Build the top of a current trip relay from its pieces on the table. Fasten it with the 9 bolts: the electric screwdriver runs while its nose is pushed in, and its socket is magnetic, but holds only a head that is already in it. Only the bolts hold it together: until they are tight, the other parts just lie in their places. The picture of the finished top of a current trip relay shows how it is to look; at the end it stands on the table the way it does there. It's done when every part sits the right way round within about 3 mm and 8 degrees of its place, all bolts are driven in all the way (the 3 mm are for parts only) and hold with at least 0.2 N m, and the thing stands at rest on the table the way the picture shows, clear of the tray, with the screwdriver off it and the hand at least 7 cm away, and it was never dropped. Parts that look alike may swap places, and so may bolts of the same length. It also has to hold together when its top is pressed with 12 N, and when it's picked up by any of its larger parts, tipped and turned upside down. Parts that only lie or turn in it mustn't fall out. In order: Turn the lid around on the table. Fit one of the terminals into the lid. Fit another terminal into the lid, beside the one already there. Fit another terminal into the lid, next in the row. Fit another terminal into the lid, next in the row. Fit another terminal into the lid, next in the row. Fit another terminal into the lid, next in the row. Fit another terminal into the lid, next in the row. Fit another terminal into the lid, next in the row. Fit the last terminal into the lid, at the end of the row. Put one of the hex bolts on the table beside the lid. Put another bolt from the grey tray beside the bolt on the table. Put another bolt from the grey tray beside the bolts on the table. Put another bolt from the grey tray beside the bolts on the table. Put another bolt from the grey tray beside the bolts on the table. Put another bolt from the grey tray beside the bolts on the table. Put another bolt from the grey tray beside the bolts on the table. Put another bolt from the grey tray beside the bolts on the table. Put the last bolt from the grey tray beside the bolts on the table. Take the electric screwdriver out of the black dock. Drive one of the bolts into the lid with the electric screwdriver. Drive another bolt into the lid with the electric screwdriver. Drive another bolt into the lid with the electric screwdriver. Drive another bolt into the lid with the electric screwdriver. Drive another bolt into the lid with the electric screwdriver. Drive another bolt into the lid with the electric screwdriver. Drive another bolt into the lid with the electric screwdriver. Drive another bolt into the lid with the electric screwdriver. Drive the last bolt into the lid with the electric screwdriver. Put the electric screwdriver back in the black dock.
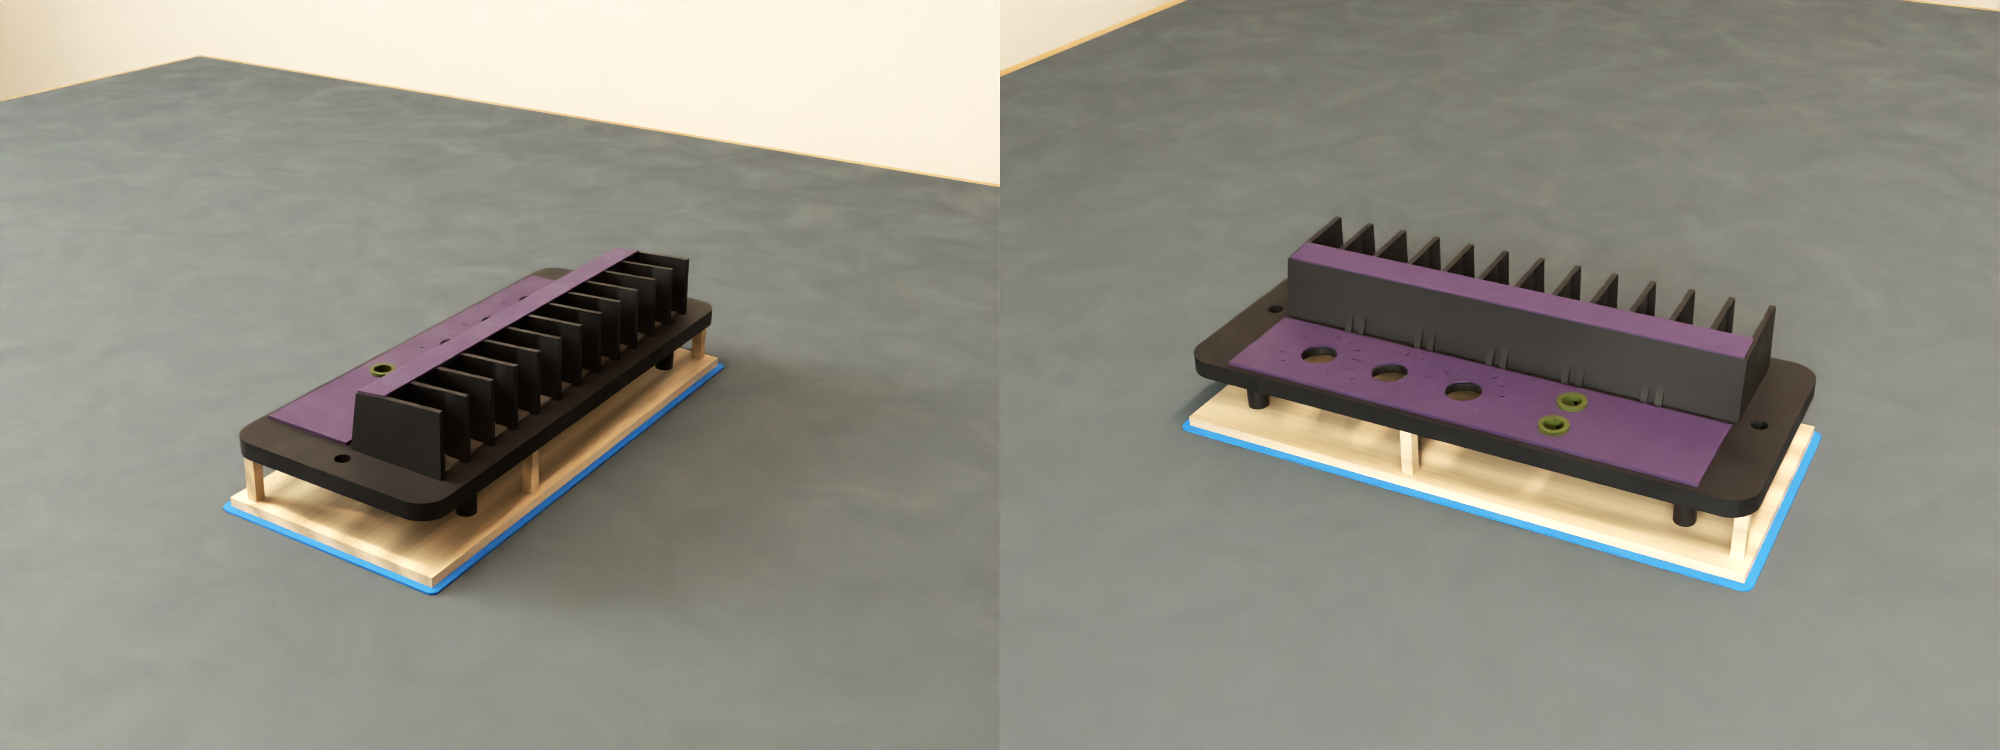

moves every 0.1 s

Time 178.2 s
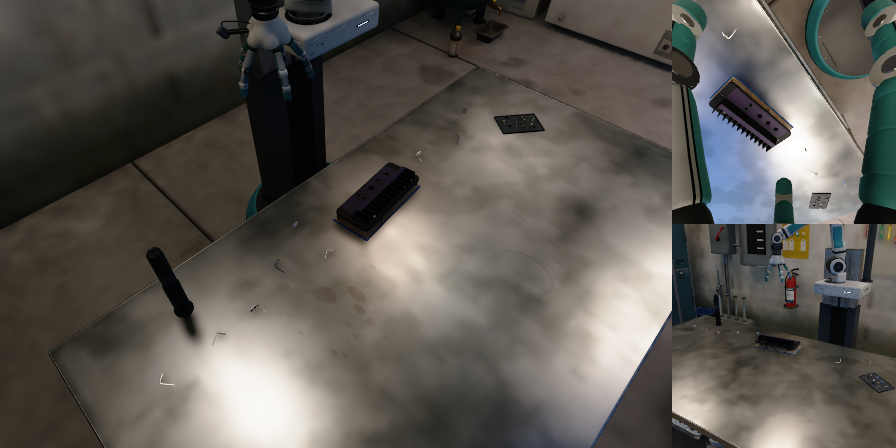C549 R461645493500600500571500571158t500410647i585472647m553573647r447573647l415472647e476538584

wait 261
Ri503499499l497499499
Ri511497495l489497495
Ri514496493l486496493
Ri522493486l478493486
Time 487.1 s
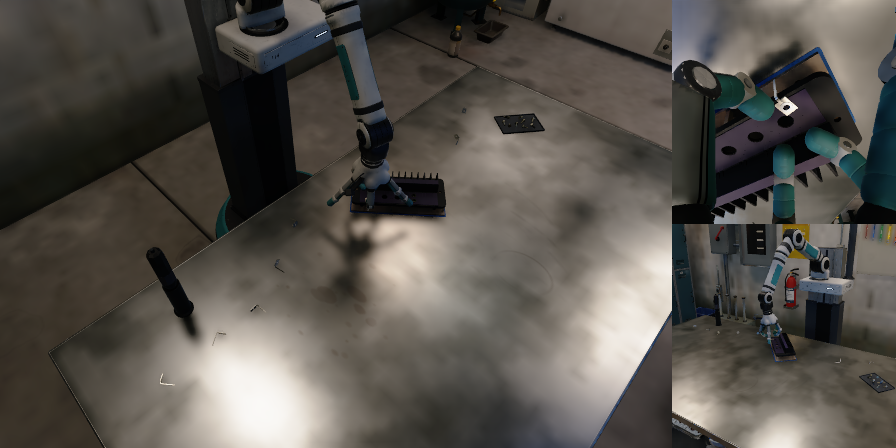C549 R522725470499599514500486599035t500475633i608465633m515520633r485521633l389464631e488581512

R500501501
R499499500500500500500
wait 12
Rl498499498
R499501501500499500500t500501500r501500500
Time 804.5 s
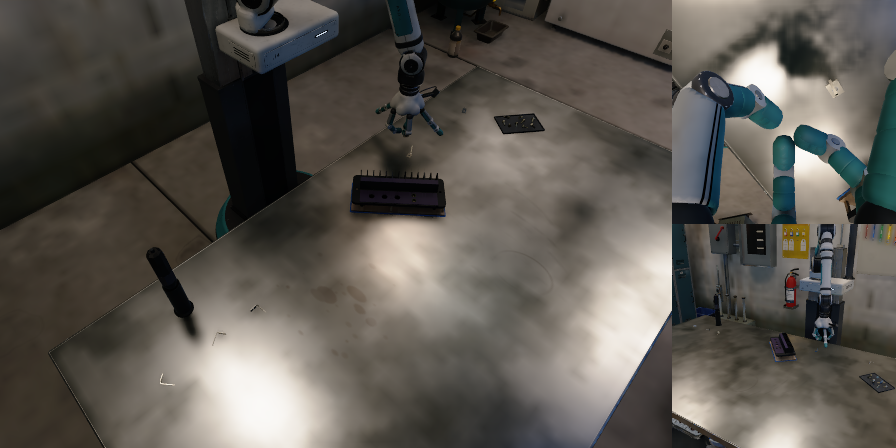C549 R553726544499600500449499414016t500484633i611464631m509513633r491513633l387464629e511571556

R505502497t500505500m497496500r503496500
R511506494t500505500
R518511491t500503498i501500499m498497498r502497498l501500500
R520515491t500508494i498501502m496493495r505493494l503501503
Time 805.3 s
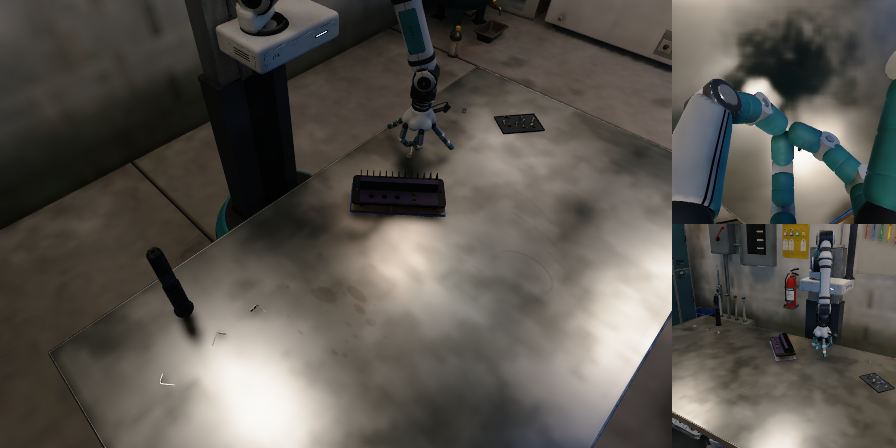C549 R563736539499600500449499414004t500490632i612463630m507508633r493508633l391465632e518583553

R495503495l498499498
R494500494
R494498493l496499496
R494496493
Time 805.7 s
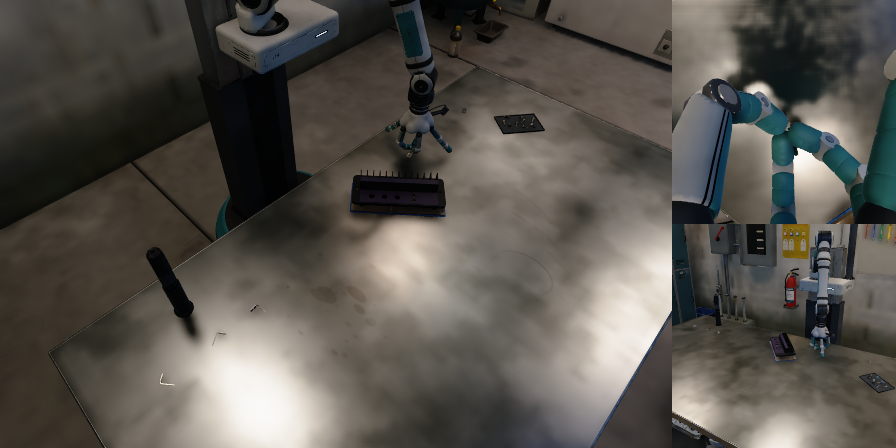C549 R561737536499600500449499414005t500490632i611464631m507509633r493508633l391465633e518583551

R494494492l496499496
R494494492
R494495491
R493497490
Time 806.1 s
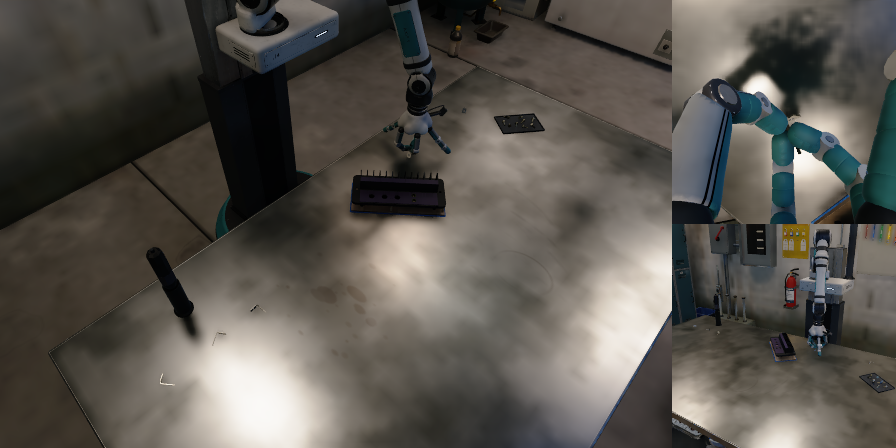C549 R559735532499600500449500414005t500490632i611464631m507509633r493508633l390465632e516581549

R493500489
R492501489
R493500490
R493498492
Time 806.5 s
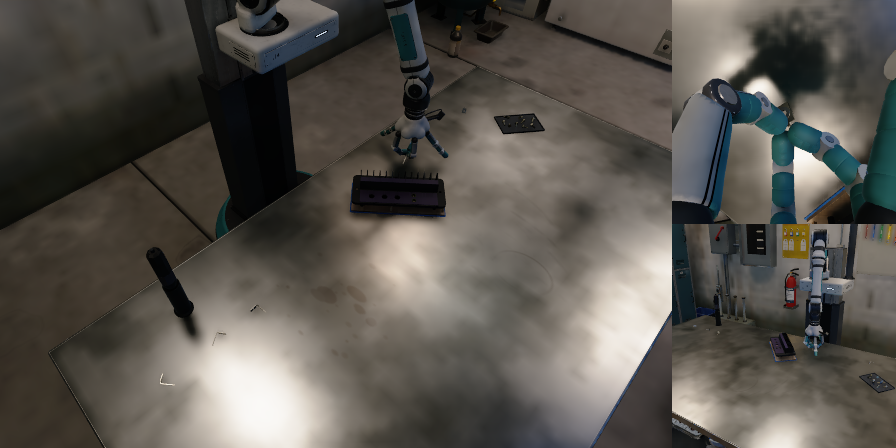C549 R556735528499600500449500414005t500490632i611464631m507509633r493508633l390465632e515581546

R494493494
R493489497t500497500m501501499r500502499
R491487505t500494500m503504499r497505499
R488489512m503504500
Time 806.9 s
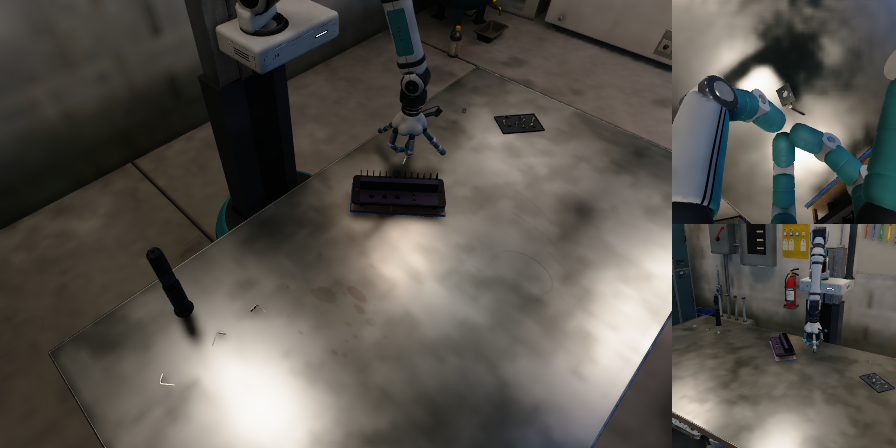C549 R553731528499600500449500414010t500486632i611464631m508510632r492510632l390465632e513578546

R486494518
R486499519
R489501516
R492500510
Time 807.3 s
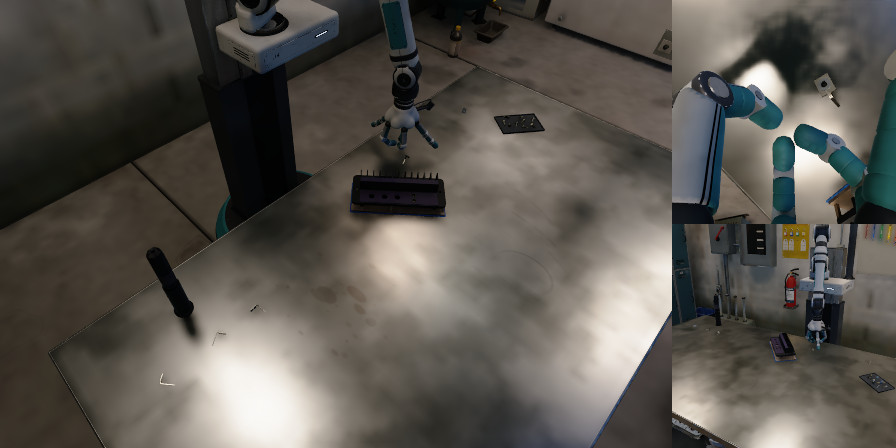C549 R548731535499600500449499414016t500484632i611464631m509513633r490513632l390465632e512575549

hold
R498500501
hold
hold
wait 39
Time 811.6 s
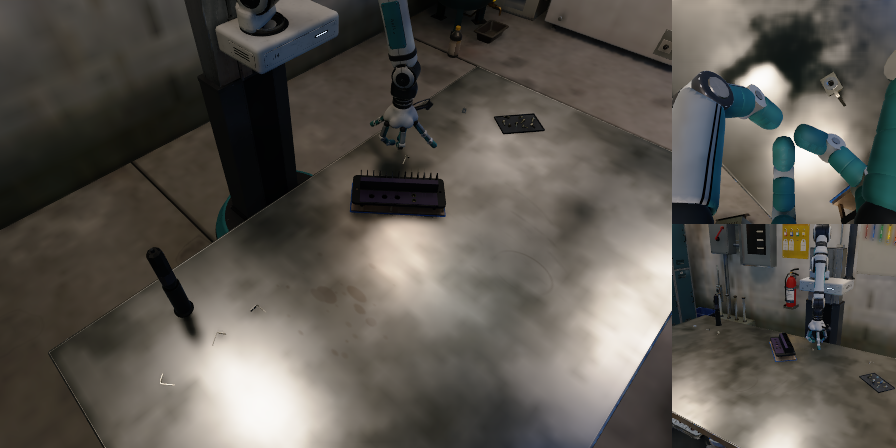C549 R548731535499600500449499414016t500484632i611464631m509513633r490513632l390465632e512574550

R499499500500498499500
R499499499500493499500
R500499498500486500500
R501499498500477500500
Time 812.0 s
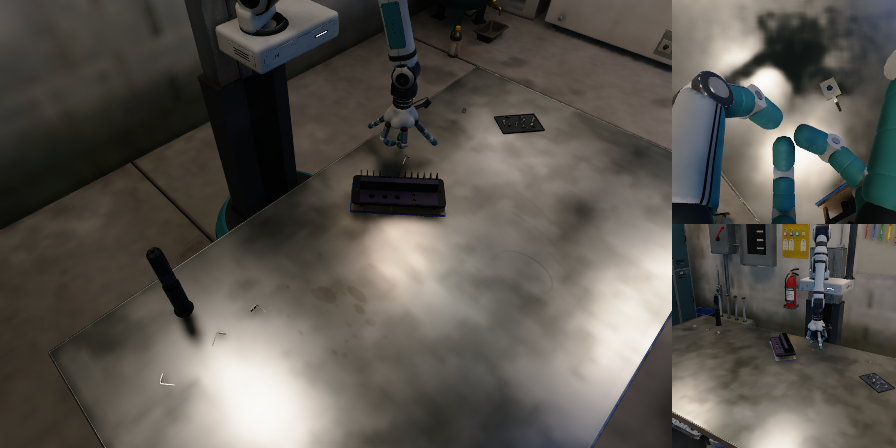C549 R548731535500600500462500407016t500484632i611464631m509513633r490513632l390465632e512574549

R502499497500468500500
R503500497500462500500
R503501497500459500500
R503501497500458500500
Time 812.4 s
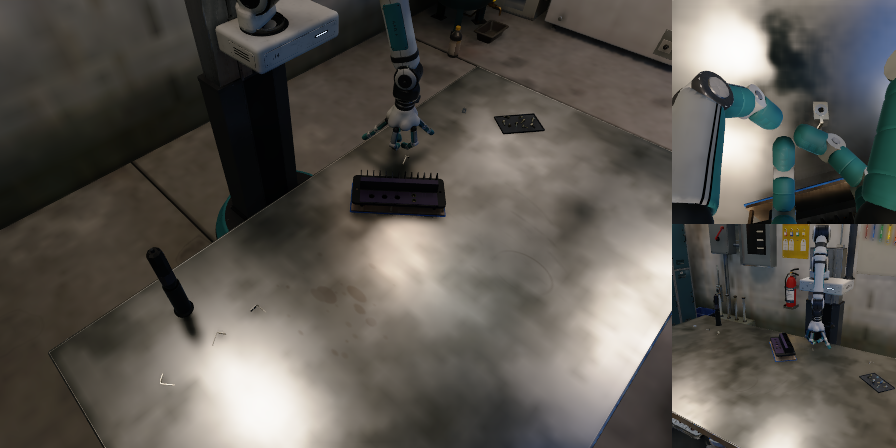C549 R550732534500600500518500402016t500484632i611464631m509513633r490513632l390465632e512575549

R503500496500457500500
R503500496500457500500
R503500496500457500500
R503500496500458500500
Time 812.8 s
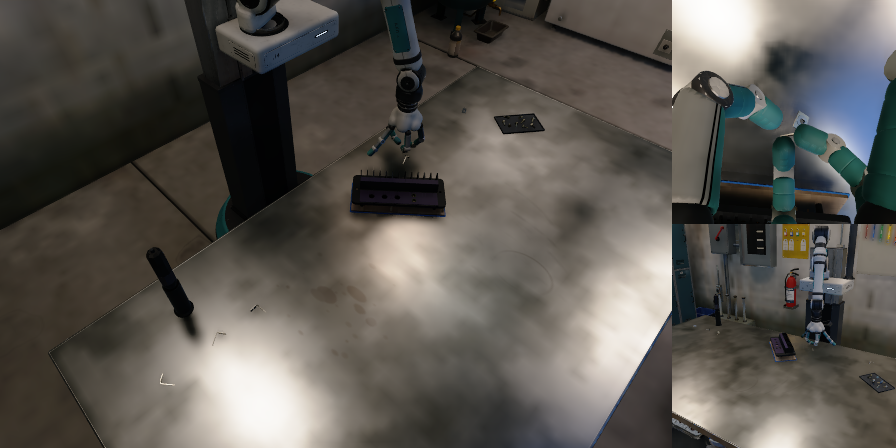C549 R551732532500600500567500426016t500484632i611464631m509513633r490513632l390465632e513576548

R503499497500458500500
R503500497500457500500
R503500497500457500500
R503501496500458500500
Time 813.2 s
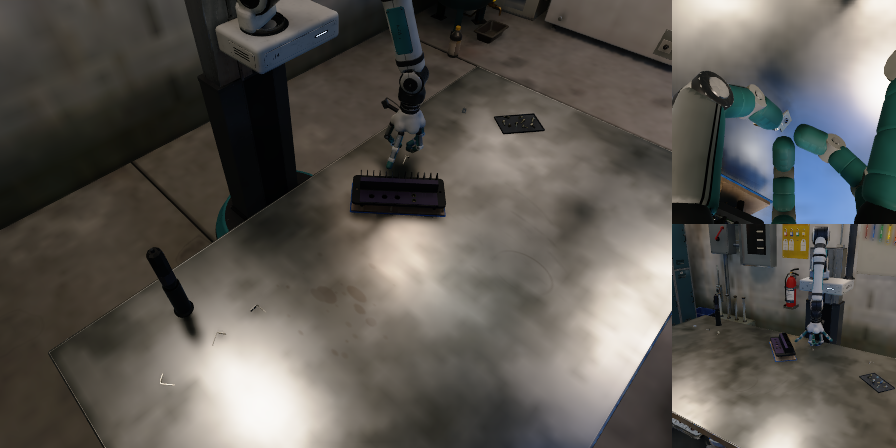C549 R553733531500600500598500479016t500484632i611464631m509513633r490513632l390465632e513578547

R503500496500458500500
R503500496500457500500
R503500497500457500500
R503501497500457500500
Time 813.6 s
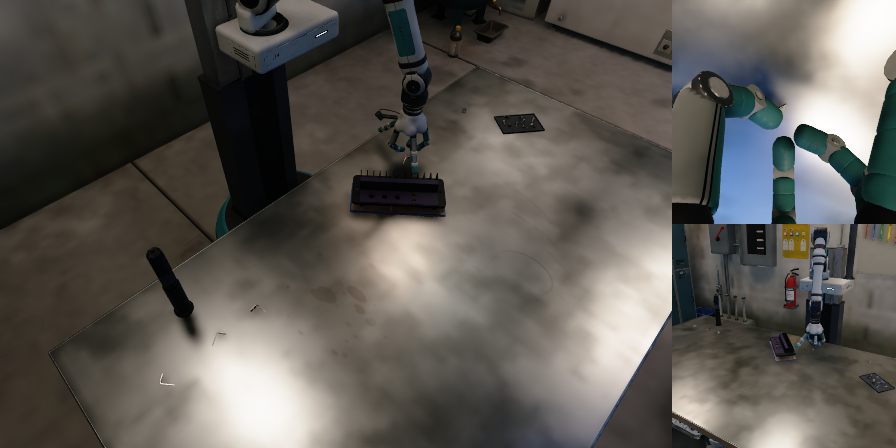C549 R555733529499600500591500541016t500484632i611464631m509513633r490513632l390465632e514579547

R503501497500458500500
R503500497500458500500
R503500497500457500500
R503500496500457500500
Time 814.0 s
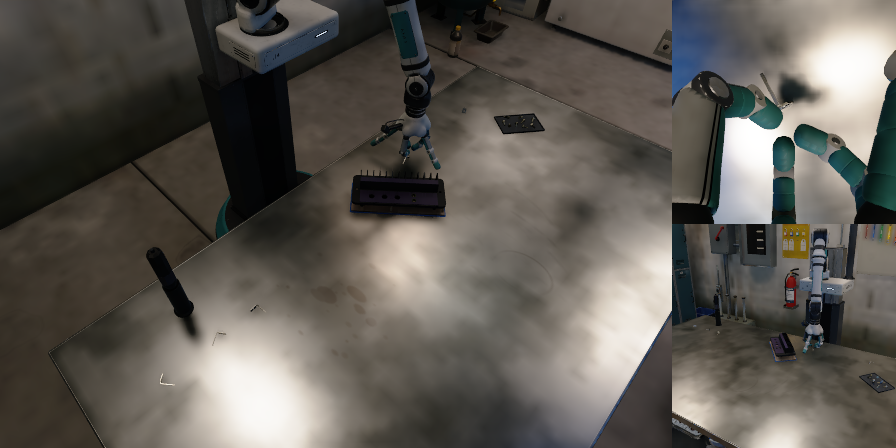C549 R557734528499600500542500591016t500484632i611464631m509513633r490513632l390465632e515580546

R502501496500459500500
R501503497500463499500
R499506498500471499500
R498508500500485500500
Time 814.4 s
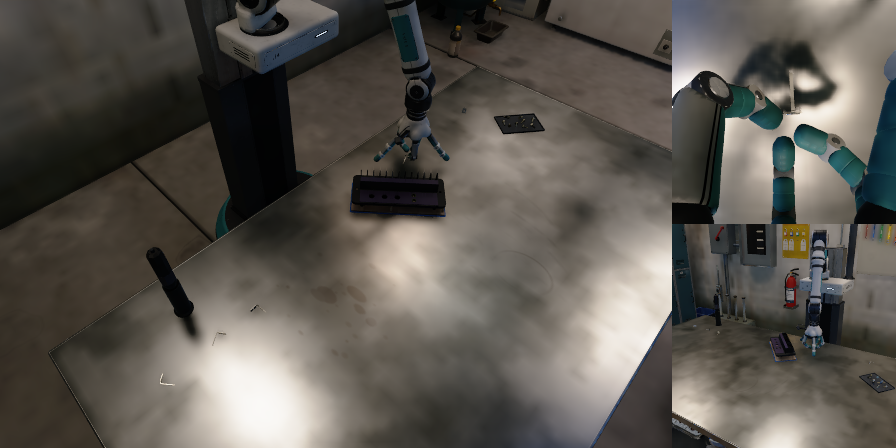C549 R558736527500600500495500600016t500484632i611464631m509513633r490513632l390465632e515582545

R496508502
R494506504
R491503505
R490500506
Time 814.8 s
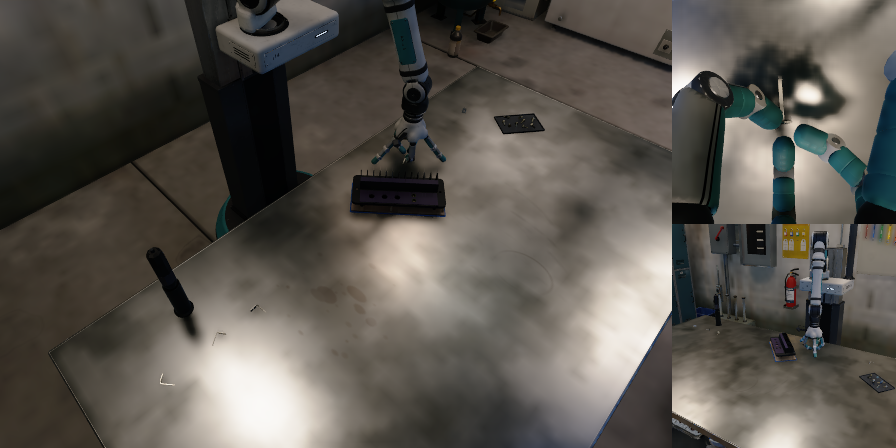C549 R555739528499600500495500600016t500484632i611464631m509513633r490513632l390465632e516583545

R491497506
R494494504
R500490501
R510487496
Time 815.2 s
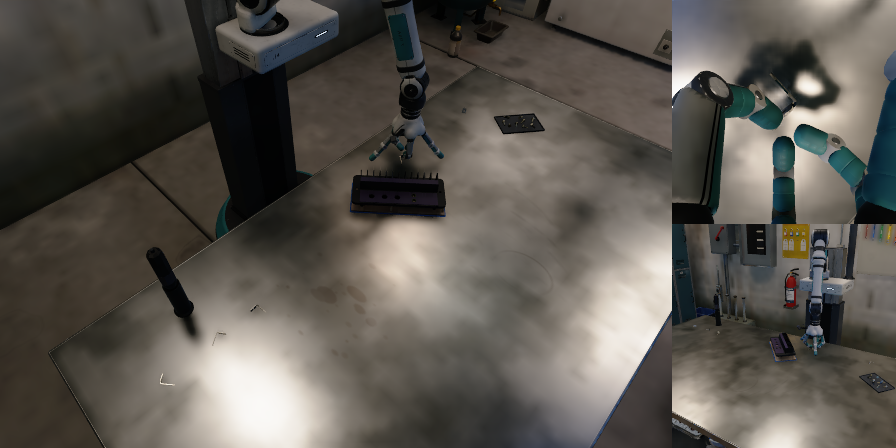C549 R554736529500600500495500600016t500484632i611464631m509513633r490513632l390465632e515581546

R517487493
R522488491
R521491491
R516493492
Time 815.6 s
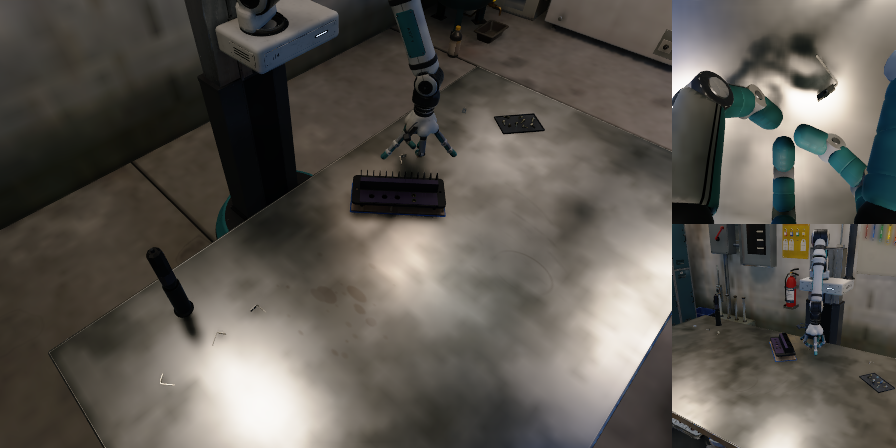C549 R563732526499600500495500600016t500484632i611464631m509513633r490513632l390465632e515581546

R509495494
R504497497
hold
hold
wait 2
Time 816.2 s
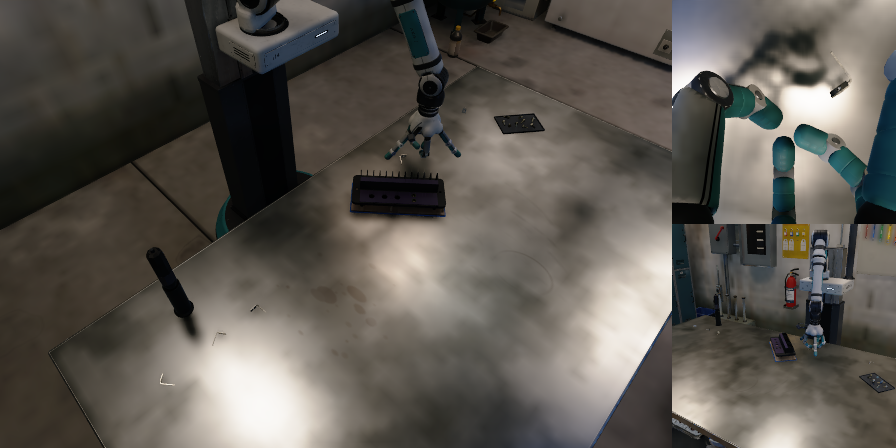C549 R566731525499600500495500600016t500484632i611464631m509513633r490513632l390465632e516582546

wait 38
R498499500
R495501501500499500500
R490503503500498499500
R483507505500497499500
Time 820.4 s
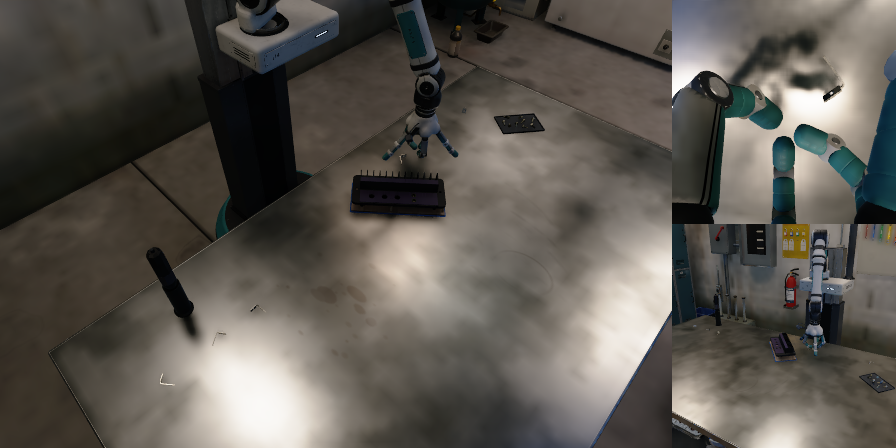C549 R563732526500600500493500600016t500484633i611464631m509513633r490513632l390465632e515582546

R478510507500495500500
R478513508500495500500
R481514507500496500500
R486513505
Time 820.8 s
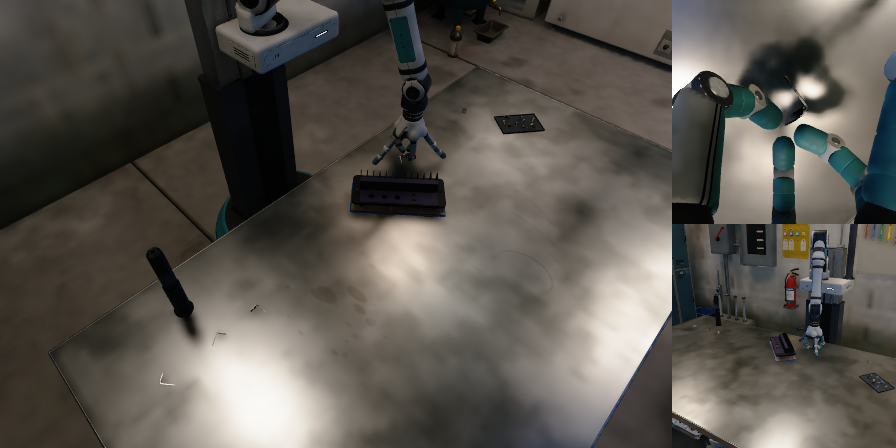C549 R555738528500600500486500599016t500484632i611464631m509513633r490513632l390465632e516582545

R491510503500499500500
R495507501
hold
R499501500
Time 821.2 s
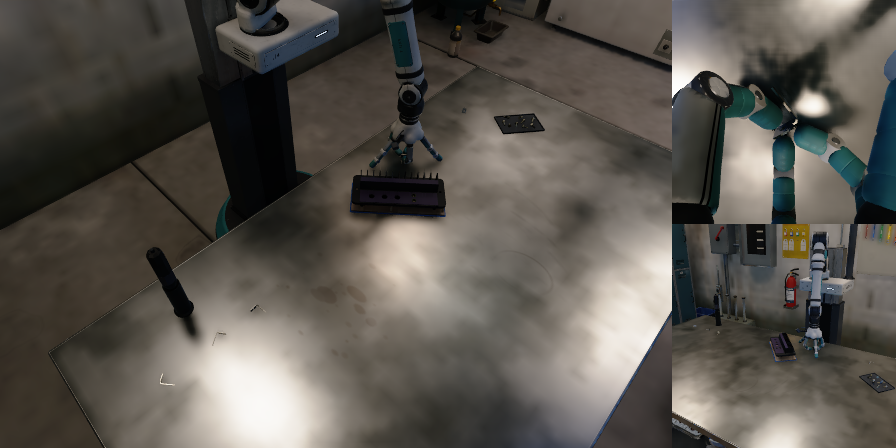C549 R553741529500600500486500599016t500484633i611464631m509513633r490513632l390465632e517584545

Rt500501500m499499500r501499500l497499497
Rt500505500m497496500r503497500
Rr503496500
Rt500505500m497496500r503496500
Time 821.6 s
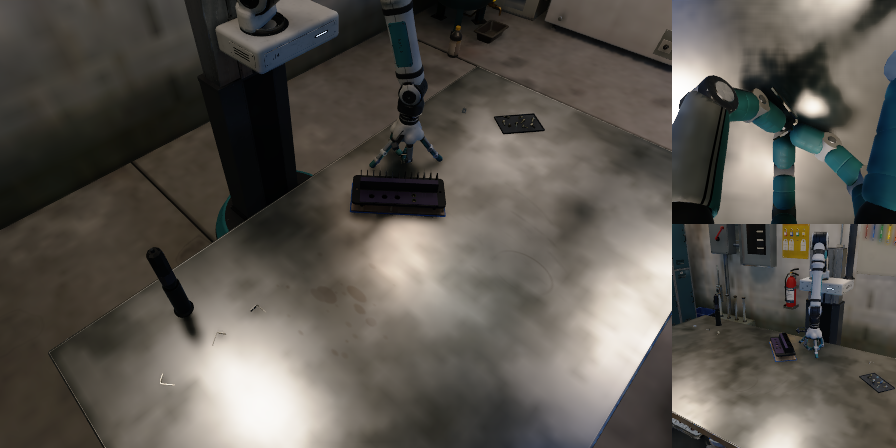C549 R553741529500600500486500599010t500488633i611464631m508510633r492511632l390465632e517585545

Rt500505500m497496500r503496500
Rt500505500m497496500r503496500
Rt500505500m496495501r503496500
Rt500500499m498499499r501499499
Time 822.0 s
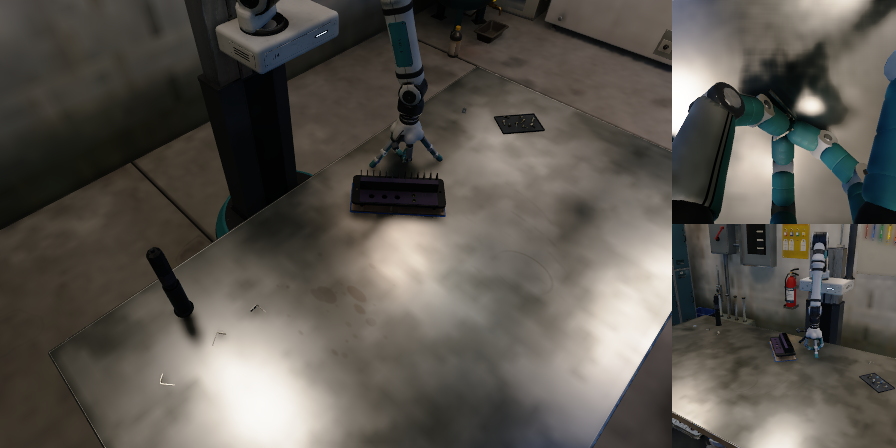C549 R553741529500600500486500599002t500492634i611464631m506507635r493508634l390465632e517585545

Rt500502497i500500499m497498496r502498497l498499498
Rt500504495i497501503m497497494r503497495l502500501
Ri494502505l505501504
R499498500t500504498i494502505m497497497l507502505
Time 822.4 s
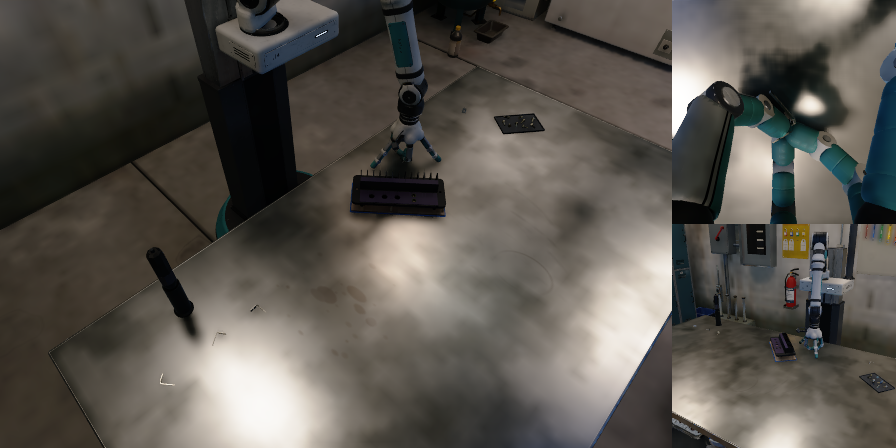C549 R553741529500600500486500599001t500493632i607465635m505507632r494507632l394466636e517585545

Ri494502505r502498498l505502504
R498498500i494502505l504501503
R497497500l503501502
R497495500r503497498
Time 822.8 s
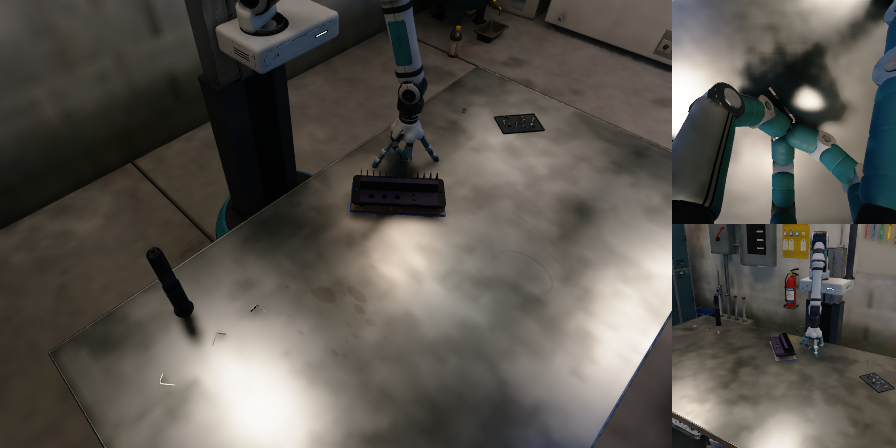C549 R553740529500600500486500599000t500493632i601467639m505507632r494507632l400467640e516584545

R498493500
R499491501
R499490501m498497498
R499492501r503497497
